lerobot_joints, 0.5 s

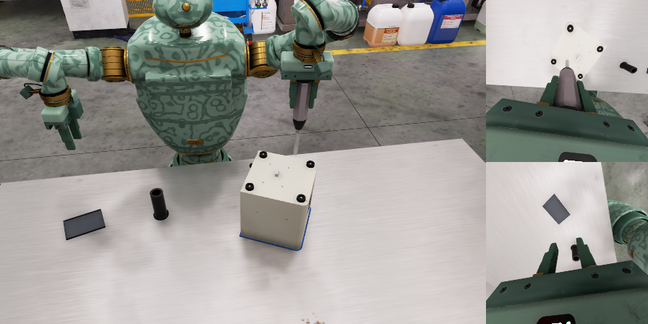R joints 137 61 -99 113 -113 128 -78, 442 -296 1058, 1 0 -100, -100 9 -1, 36. L joints 154 42 -113 81 -109 139 -21, 498 289 1181, -1 0 -100, -9 -100 0, 33. Torso joints 223. Base. Camera 1255 90 1667, -75 6 -66, 8 100 0
{"right_j1.pos": 137.1, "right_j2.pos": 61.4, "right_j3.pos": -99.3, "right_j4.pos": 113.1, "right_j5.pos": -113.0, "right_j6.pos": 127.8, "right_j7.pos": -77.5, "right_grip.pos": 33, "left_j1.pos": 153.7, "left_j2.pos": 42.4, "left_j3.pos": -112.9, "left_j4.pos": 81.5, "left_j5.pos": -109.1, "left_j6.pos": 139.0, "left_j7.pos": -21.2, "left_grip.pos": 30, "t1.pos": 222.6, "forward.pos": 0.0, "left.pos": 0.0, "turn_left.pos": 0.0}

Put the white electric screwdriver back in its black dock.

{"right_j1.pos": 137.4, "right_j2.pos": 61.8, "right_j3.pos": -99.7, "right_j4.pos": 113.2, "right_j5.pos": -113.4, "right_j6.pos": 128.3, "right_j7.pos": -78.2, "right_grip.pos": 33, "left_j1.pos": 147.2, "left_j2.pos": 24.9, "left_j3.pos": -105.6, "left_j4.pos": 70.0, "left_j5.pos": -105.4, "left_j6.pos": 136.7, "left_j7.pos": -11.4, "left_grip.pos": 21, "t1.pos": 222.7, "forward.pos": 0.0, "left.pos": 0.1, "turn_left.pos": 0.0}
